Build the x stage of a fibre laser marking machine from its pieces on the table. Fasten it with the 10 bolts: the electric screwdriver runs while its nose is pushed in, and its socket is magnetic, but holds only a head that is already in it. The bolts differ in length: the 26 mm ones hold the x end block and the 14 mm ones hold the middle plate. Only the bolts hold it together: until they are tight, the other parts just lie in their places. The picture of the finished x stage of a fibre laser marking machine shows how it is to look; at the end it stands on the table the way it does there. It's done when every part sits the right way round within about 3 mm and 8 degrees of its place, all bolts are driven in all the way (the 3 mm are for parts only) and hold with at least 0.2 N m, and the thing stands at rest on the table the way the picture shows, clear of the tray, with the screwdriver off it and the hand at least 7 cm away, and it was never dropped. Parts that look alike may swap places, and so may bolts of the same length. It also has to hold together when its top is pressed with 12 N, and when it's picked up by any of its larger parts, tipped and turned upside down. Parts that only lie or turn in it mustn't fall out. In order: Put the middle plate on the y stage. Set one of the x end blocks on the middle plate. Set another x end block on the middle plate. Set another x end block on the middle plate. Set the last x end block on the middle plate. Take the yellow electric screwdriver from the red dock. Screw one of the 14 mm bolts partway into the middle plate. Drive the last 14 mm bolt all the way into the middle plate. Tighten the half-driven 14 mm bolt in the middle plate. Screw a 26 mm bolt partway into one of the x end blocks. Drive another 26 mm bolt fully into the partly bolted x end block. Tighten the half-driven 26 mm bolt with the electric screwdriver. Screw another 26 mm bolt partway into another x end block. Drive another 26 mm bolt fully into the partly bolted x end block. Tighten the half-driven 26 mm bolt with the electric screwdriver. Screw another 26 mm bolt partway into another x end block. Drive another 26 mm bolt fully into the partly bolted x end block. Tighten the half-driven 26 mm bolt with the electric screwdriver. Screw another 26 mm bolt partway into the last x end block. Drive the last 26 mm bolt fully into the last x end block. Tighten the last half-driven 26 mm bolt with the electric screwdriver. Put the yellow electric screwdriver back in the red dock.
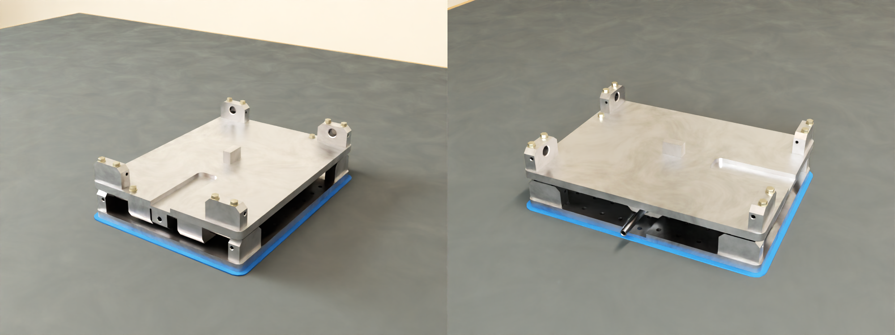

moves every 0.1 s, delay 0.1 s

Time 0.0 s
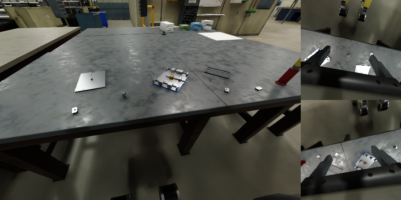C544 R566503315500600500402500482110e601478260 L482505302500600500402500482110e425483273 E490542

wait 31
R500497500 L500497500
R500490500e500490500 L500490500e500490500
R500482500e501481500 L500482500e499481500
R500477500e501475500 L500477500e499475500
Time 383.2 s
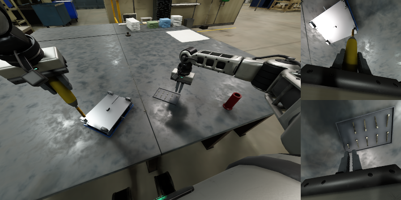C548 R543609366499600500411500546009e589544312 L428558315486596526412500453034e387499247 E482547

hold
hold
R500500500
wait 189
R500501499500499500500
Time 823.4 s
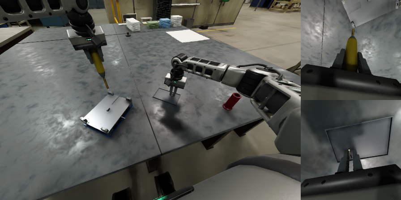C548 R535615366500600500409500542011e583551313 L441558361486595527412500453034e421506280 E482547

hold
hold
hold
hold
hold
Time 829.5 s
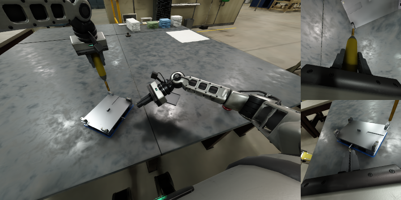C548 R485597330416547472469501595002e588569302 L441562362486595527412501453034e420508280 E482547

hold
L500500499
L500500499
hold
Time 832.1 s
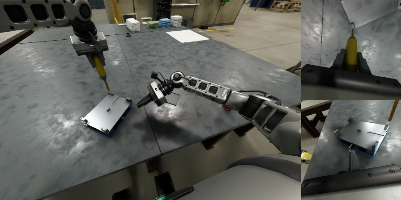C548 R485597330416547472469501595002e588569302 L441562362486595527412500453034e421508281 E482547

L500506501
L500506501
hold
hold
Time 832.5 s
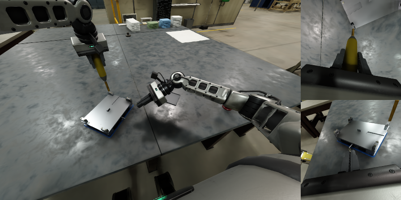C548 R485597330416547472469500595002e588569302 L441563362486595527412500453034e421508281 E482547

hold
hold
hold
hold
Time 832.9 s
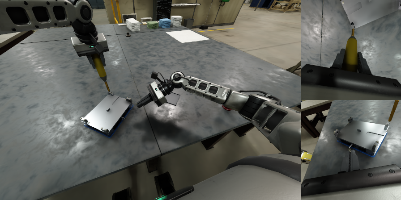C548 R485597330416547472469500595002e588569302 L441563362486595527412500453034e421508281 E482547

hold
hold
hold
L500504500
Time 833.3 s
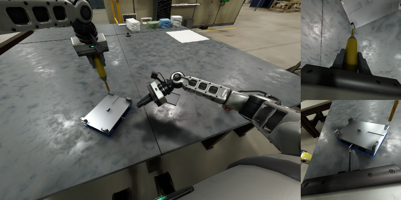C548 R485597330416547472469500595002e588569302 L441563362486595527412500453034e421508281 E482547

hold
hold
hold
hold
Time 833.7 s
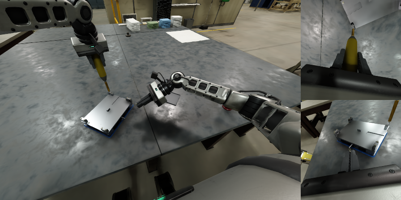C548 R485597330416547472469500595002e588569302 L441563362486595527412500453034e420508281 E482547

hold
hold
L500504500
hold
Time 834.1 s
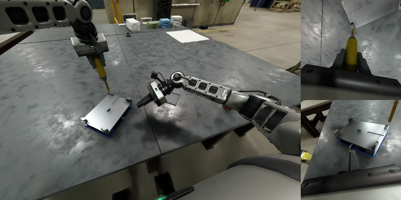C548 R485597330416547472469500595002e588569302 L441563362486595527412500453034e420508281 E482547

hold
hold
hold
L500501500
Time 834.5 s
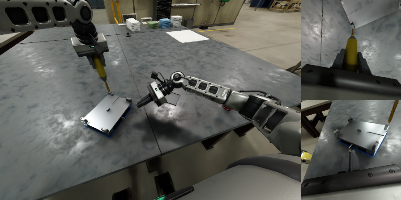C548 R485597330416547472469501595002e588569302 L441563362486595527412500453034e420508281 E482547

L500499500
L500499500
hold
hold
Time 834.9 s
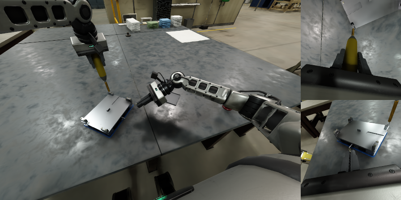C548 R485597330416547472469501595002e588569302 L441563361486595527412500453034e420508280 E482547

hold
hold
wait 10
L500499500
L500497500
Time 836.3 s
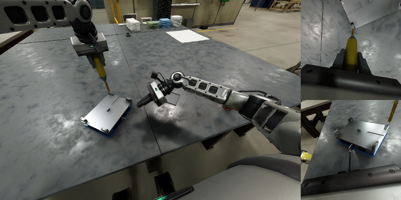C548 R485597330416547472469501595002e588569302 L441563361486595527412500453034e420508280 E482547

L500493500
L501489500
L501485499
L503484495501500499500
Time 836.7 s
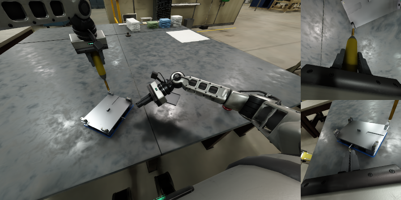C548 R485597330416547472469501595002e588569302 L441559361486595527412500453034e421507280 E482547

L506484490502499497500e491487491
L512487481502499494500
L517492472503500491500
L521494467504500489500e471489478
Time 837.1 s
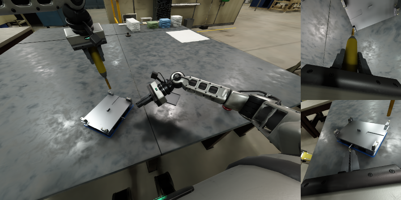C548 R485597330416547472469501595002e588569302 L446554354494595530412509453034e413502274 E482547

L523495465504500489500
L525496463503500488500
L525497462503500488500e477496479
L524499464504500488500
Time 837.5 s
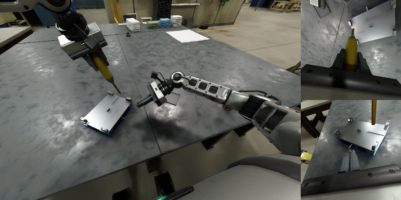C548 R485597330416547472469501595002e588568302 L457553338510593536416527454034e402499265 E482547

L524500467504500489500
L521502473503500491500
L517504480502500493500e493499492
L509503490501500496500
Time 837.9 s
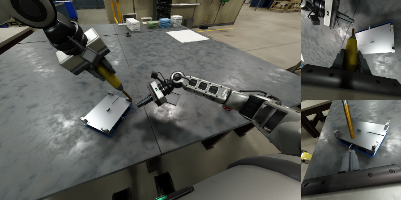C548 R485597330416547472469501595002e588568302 L466554326523589540420541455034e396499259 E482547

L503500497
R500500500
hold
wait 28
R499498500500500501507
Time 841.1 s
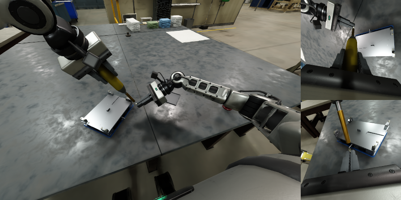C548 R485597330416547472469501595002e588568302 L466554325524588540421541455034e396499259 E482547

R498496500
R497494499501500500500
R496493499
R496494500
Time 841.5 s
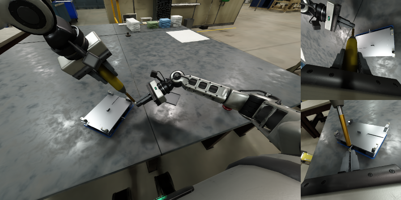C548 R484595330416547473469500595002e588568302 L466554325524588540421541456034e396499259 E482547

R497494500
R498495499
R499495499
R498494499
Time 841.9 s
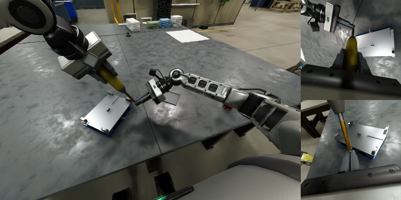C548 R483593329416547473469500595002e588567303 L466554325524588540421541456034e396499259 E482547

R497493499
R496493499
R496492499
R496491498499499501507 L501503500500500499500
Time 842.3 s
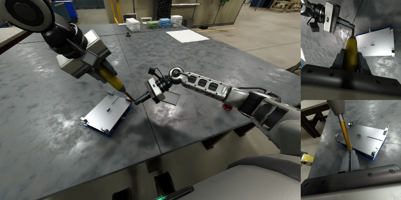C548 R482591329416548473469500595001e587567304 L466554325523589540421541455034e396498259 E482547

R497493499500499501490
R497494499500500502500
hold
R499498499
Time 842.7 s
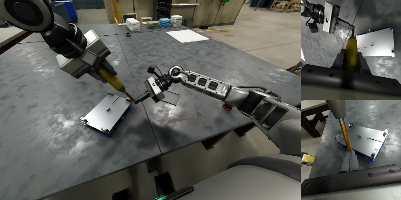C548 R482590329417548473469500595000e587566304 L466553325524588540421542456033e396499259 E482547

R500502499
R501503500
L501503500
L500501500
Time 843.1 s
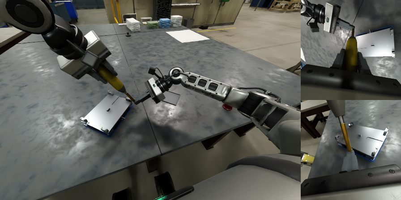C548 R482592329416547472469500595000e587567303 L466554325524588540421542456034e396499259 E482547

hold
hold
hold
hold
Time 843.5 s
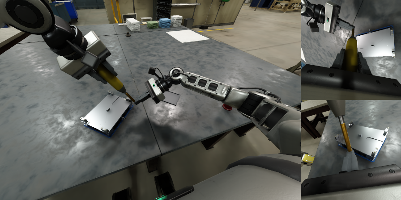C548 R482592329416547472469500595000e587567303 L466554325524588540421542455034e396499259 E482547

hold
hold
hold
hold
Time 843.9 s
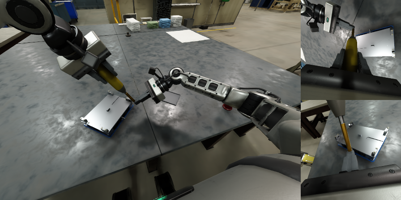C548 R482592329416547472469500595000e587567303 L466554325524588540421542455034e396499259 E482547

hold
hold
hold
hold
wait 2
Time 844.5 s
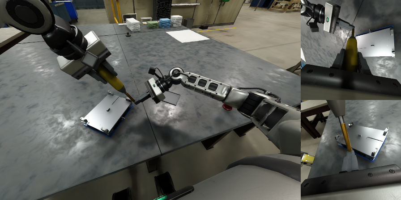C548 R482592329416547472469500595000e587567303 L466554325524588540421542456034e396499259 E482547

hold
hold
L501500500
hold
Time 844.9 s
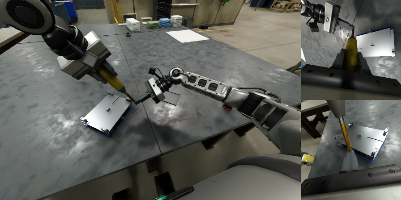C548 R482592329416547472469500595000e587567303 L466554325524588540421542455034e396499259 E482547

hold
hold
hold
hold
hold
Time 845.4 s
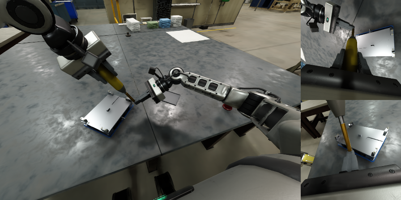C548 R482592329416547472469500595000e587567303 L466554325524588540421542455034e396499259 E482547

hold
hold
hold
hold
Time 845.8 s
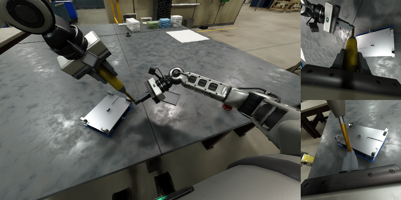C548 R482592329416547472469500595000e587567303 L466554325524588540421542455034e396499259 E482547

hold
hold
hold
hold
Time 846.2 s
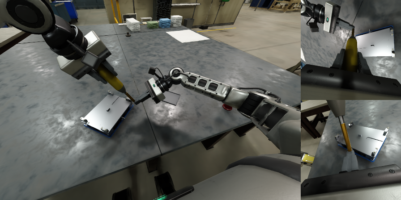C548 R482592329416547472469500595000e587567303 L466554325524588540421542455034e396499259 E482547

hold
hold
hold
hold
hold
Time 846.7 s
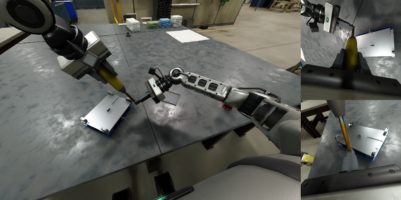C548 R482592329416547472469500595000e587567303 L466554325524588540421542455034e396499259 E482547

hold
hold
hold
hold
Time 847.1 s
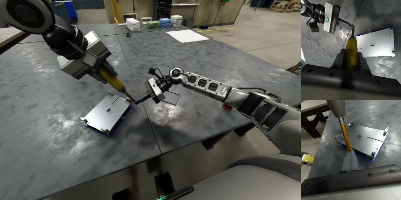C548 R482592329416547472469500595000e587567303 L466554325524588540421542455034e396499259 E482547

R499500499500500500514
R499500499500500500513
hold
hold
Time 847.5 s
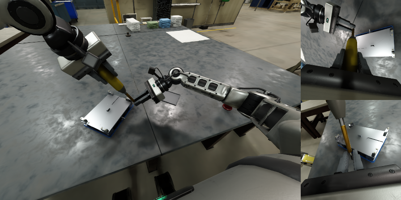C548 R482591329416547472469500595013e587567303 L466555325524588540421542455034e396499259 E482547

hold
R501502501
R502503501500500500504 L499498502500500501500
R506501502 L491498515499500505500
R511498503500500500497 L481497531497500510500
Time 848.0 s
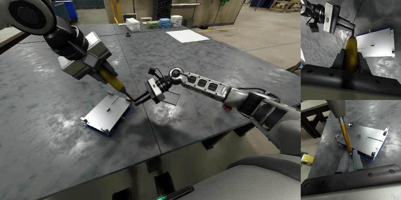C548 R483592330416547472469500595017e588567303 L466554326523589540420540455034e398499261 E482547

R513497504 L476497539496500512500
R514497504500499499504 L476496540496500513500e526498521
R526496506504493494500 L477496539497500513500
R539493508510486489505 L477496537497500513500
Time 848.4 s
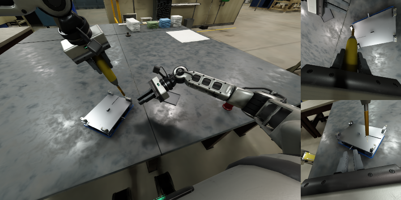C548 R489591331417549471467500594018e591564302 L456553343505594534414522453034e408499270 E482547

R546491510512483485500 L478498535497500512500
R548492510512482484505 L480498532497500511500
R548492509512482484500 L485502524498500509500
R549491509512482484500 L490505516499500506500
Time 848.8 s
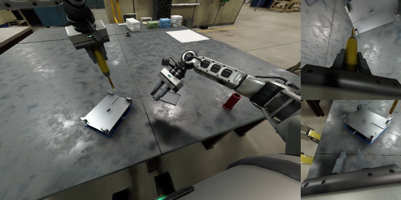C548 R509587335439570463444493582029e594554305 L447553357489595529412504453034e420503278 E482547

R549490510512482484500e505477504 L494504508
R549490512513482484500 L498500502500500501500
R548490512513482484500 L500499500
R546490511512483485504
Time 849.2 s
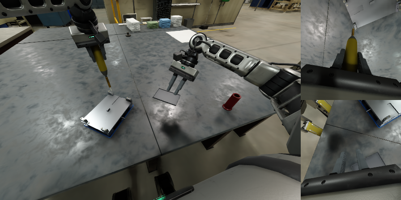C548 R530583340467588466423495563029e597546306 L445555360486595528412500453034e422504280 E482547

R530493508507489490500
R511497503502496496497
hold
hold
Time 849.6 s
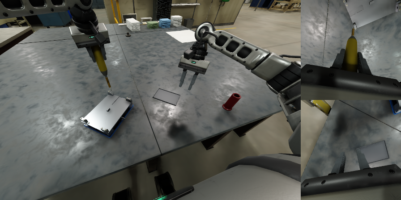C548 R541581343481594470415500552030e598544306 L445555361486595528412500453034e423504280 E482547

hold
hold
hold
hold
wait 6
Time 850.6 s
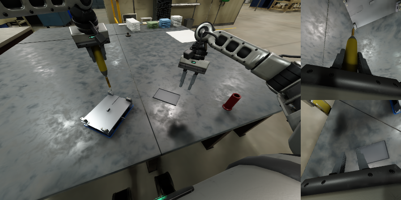C548 R541581343481594470415500553030e597544306 L445555361486595528412500453034e422504280 E482547

hold
hold
hold
hold
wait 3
